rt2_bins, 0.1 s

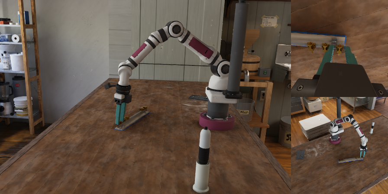R 470 129 42, 11 -4 -99, 35 94 0, 29. Camera 251 1308 470, 8 -96 -25, -100 -9 2

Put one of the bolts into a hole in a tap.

0 128 128 134 128 128 128 162
